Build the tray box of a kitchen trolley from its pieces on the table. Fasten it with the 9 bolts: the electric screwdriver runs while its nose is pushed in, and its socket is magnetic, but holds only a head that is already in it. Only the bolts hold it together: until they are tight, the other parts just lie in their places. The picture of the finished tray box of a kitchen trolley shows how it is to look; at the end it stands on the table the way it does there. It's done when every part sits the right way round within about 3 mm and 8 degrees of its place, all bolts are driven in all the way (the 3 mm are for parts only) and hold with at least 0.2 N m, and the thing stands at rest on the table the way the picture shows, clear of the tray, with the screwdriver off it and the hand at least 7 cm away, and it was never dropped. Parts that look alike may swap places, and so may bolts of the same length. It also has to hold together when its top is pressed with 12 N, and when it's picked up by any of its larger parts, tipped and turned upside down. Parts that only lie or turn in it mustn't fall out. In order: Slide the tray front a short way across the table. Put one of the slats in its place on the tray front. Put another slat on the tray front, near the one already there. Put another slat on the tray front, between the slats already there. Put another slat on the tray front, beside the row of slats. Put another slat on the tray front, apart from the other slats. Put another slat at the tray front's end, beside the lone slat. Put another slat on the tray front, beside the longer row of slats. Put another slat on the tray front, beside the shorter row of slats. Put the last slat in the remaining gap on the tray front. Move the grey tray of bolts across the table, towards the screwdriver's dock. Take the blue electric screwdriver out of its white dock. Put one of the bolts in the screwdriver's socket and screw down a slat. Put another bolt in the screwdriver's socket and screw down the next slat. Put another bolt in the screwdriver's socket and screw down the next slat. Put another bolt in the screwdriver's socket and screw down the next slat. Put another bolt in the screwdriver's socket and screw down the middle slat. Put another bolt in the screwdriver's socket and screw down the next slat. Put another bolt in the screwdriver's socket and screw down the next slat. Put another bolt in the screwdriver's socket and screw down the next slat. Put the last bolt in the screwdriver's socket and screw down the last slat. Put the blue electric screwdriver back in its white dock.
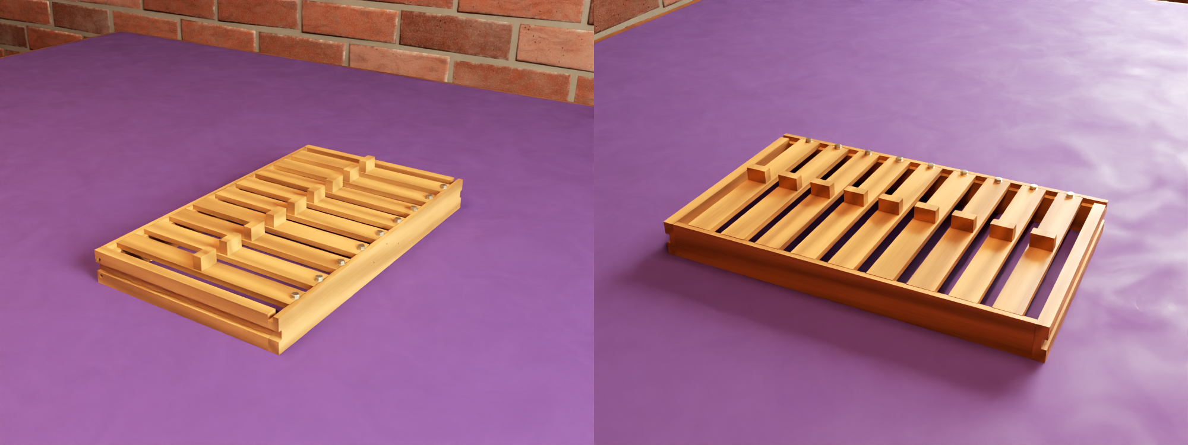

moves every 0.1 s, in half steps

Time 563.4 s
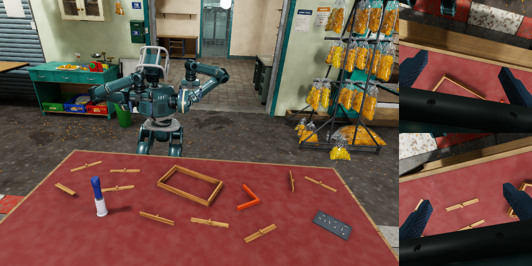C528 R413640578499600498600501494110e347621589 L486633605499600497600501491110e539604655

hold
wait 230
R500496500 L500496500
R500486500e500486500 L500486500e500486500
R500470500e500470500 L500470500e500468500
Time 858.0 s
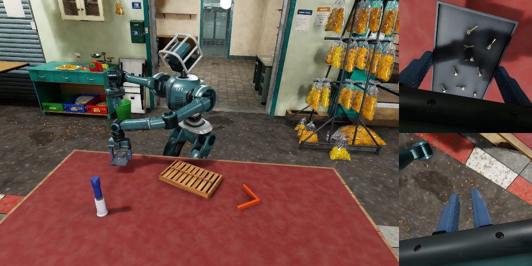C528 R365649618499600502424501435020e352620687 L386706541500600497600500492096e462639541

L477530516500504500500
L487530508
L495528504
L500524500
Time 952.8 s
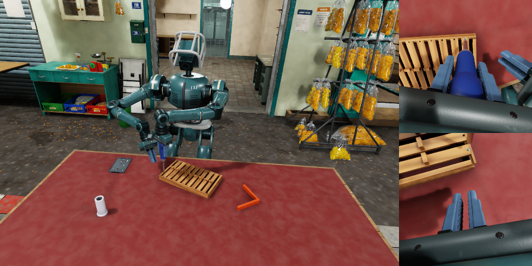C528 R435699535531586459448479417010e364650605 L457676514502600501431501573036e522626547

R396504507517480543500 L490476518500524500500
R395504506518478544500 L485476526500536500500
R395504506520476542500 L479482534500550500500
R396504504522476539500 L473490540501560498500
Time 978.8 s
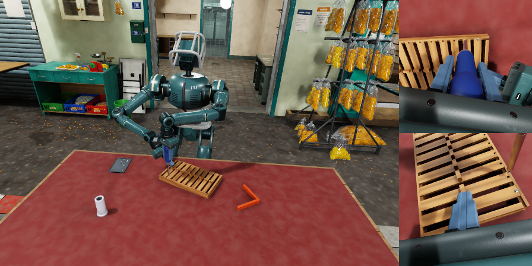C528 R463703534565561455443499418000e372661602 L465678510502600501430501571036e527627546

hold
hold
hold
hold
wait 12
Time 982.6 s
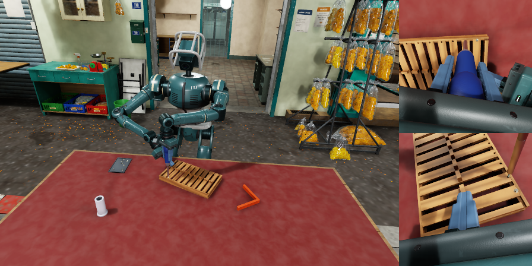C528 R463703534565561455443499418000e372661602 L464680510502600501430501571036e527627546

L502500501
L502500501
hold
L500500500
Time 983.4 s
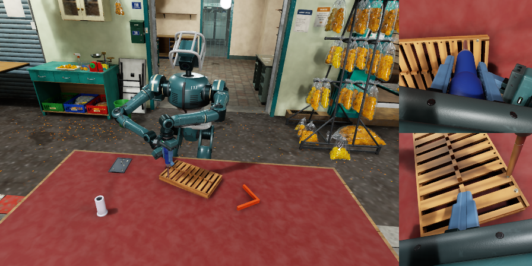C528 R463703534565561455443499418000e372661602 L464681510502600501430501571036e527628546

L500500500
L500502500
L500502500
hold
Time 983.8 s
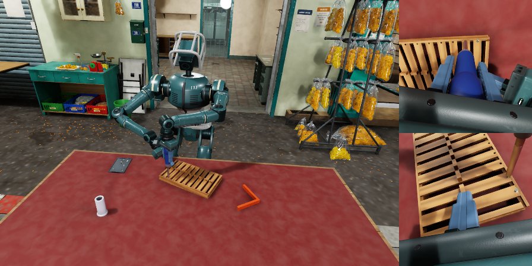C528 R463703534565561455443499418000e372661602 L464682510502600501430501571036e527628546

L500500500
L500502500
L500504500
L500498500
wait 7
L503500499
L504502498
L503504499
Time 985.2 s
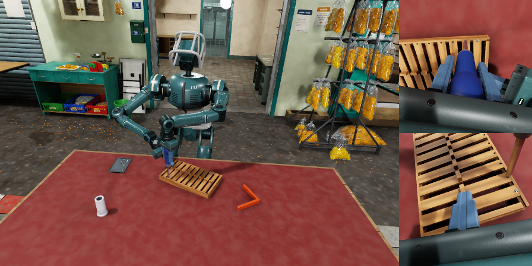C528 R463703534565561455443499418000e372661602 L464682510502600501430500571036e528629546

L497504501
L493504503
L492502504
L496502502
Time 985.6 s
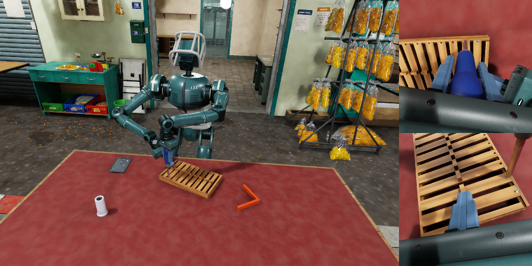C528 R463703534565561455443499418000e372661602 L464682510503600501429502571036e526628546

L499502497
L503504495
L505504496
L504502501
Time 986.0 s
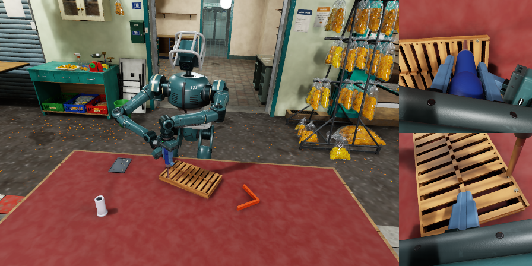C528 R463703534565561455443499418000e372661602 L464682510502600502430500571036e527629546

L502502504
L498504506
L494504505
L496504502
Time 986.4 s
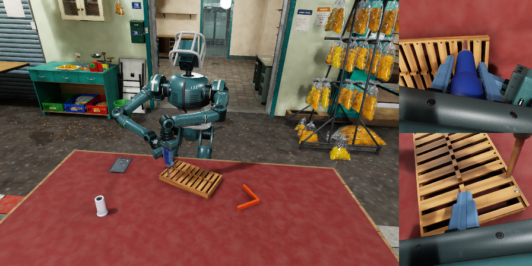C528 R463703534565561455443499418000e372661602 L464682510503600500430502571036e527629546

L499504497
hold
hold
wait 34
L500506500
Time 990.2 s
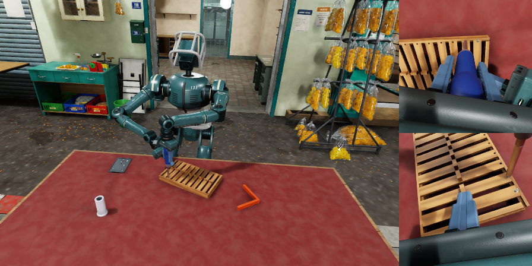C528 R463703534565561455443499418000e372661602 L464682510503600501430501571036e527629546

L500510500
L500514500
L500514500
hold
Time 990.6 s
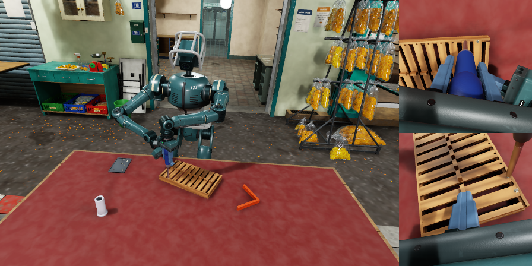C528 R463703534565561455443499418000e372661602 L464683510503600501430501571036e527629546

L500514500
hold
L500514500
L500516500
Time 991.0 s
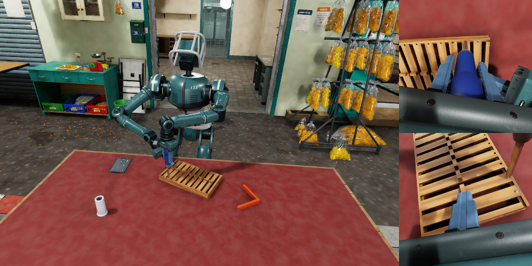C528 R463703534565561455443499418000e372661602 L464683510503600501430501571036e527629546

hold
hold
hold
hold
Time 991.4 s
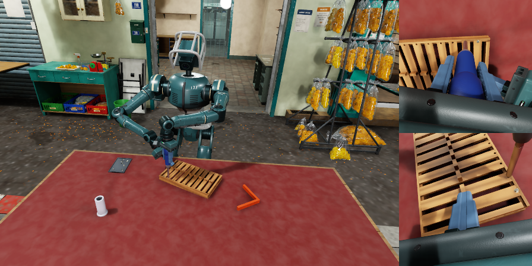C528 R463703534565561455443499418000e372661602 L464683510503600501430501571036e527629546

hold
hold
L500516500
hold
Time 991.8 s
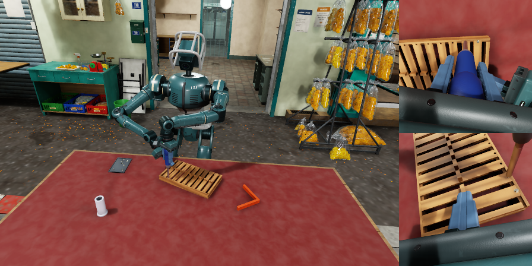C528 R463703534565561455443499418000e372661602 L464683510503600501430501571036e527629546

hold
hold
hold
hold
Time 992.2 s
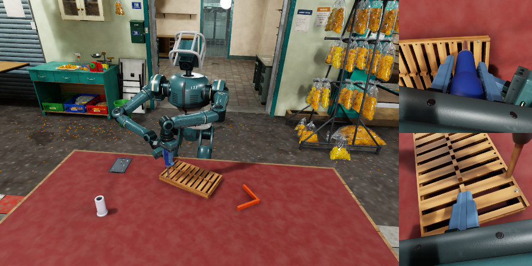C528 R463703534565561455443499418000e372661602 L464683510503600501430501571036e527629546

L500516500
hold
hold
hold
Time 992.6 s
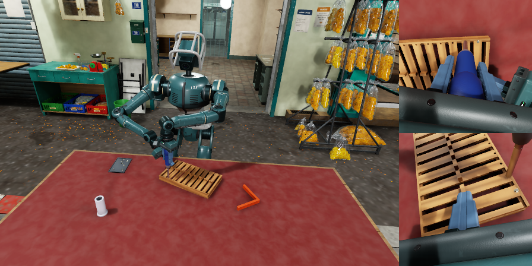C528 R463703534565561455443499418000e372661602 L464683510503600501430501571036e527629546

hold
L500516500
hold
hold
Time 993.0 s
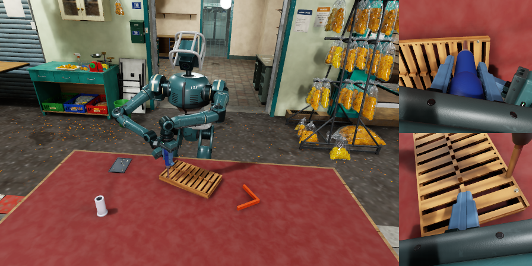C528 R463703534565561455443499418000e372661602 L464684510503600501430501571036e527629546

hold
hold
L500516500
hold
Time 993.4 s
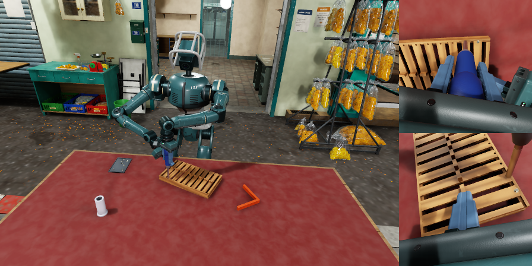C528 R463703534565561455443499418000e372661602 L464684510502600501430501571036e527630546

hold
hold
hold
hold
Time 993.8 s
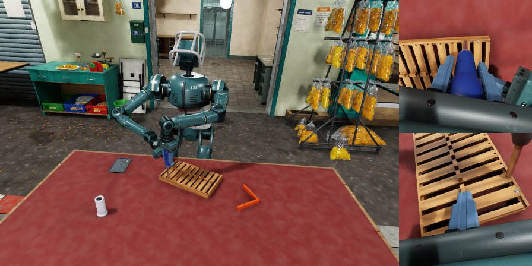C528 R463703534565561455443499418000e372661602 L464684510502600501430501571036e527630546

hold
L498516499
hold
hold
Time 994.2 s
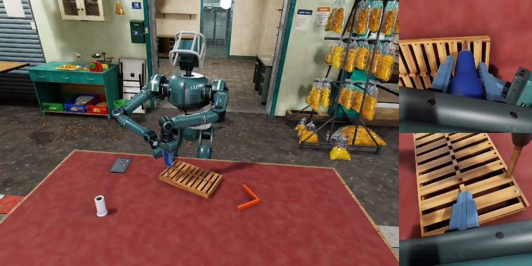C528 R463703534565561455443499418000e372661602 L464684510503600501430501571036e527630546

hold
L500514500
hold
hold
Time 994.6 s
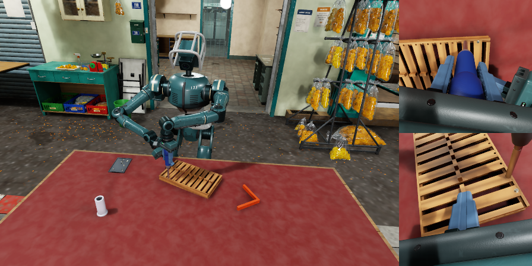C528 R463703534565561455443499418000e372661602 L464684510503600501430501571036e527630546

hold
hold
hold
hold
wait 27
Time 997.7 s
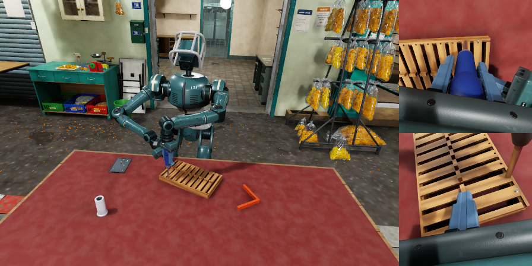C528 R463703534565561455443499418000e372661602 L464684510503600501430501571036e527630546

hold
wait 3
R500504500
R500510500 L498508499
R501514498 L498504499
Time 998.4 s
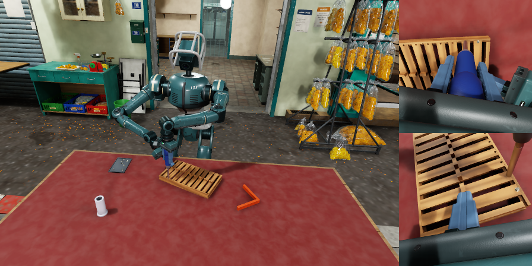C528 R463704534565561455443499418000e372661602 L464684510503600501430501571036e527630546

R501514498 L500498500
R500512500 L500496500
L500496500
L498494499
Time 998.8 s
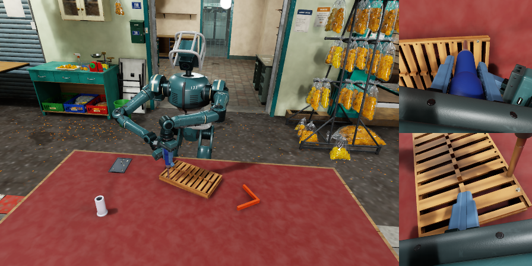C528 R464705534566560454443499418000e373662602 L464683510502600501430501571036e527629546

L498490499
L498484499
L497478501
R499508502 L499480502
